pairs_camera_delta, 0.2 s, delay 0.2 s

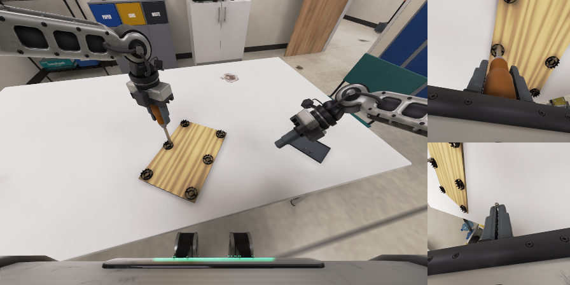R 221 4 476, -63 56 54, 75 29 59, 2. L -175 -80 469, 0 63 78, 92 31 -24, 37. Base. Head 0 52. Camera 465, 0 -62 -79

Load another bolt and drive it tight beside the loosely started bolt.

R: position x=-61 y=+4 z=-1 rotation rx=+25.4 ry=-30.8 rz=-18.0 grip=-2 | L: position x=-1 y=+2 z=+1 rotation rx=+0.1 ry=+0.1 rz=+0.0 grip=-10 | head pan=+0.1 tilt=-0.1
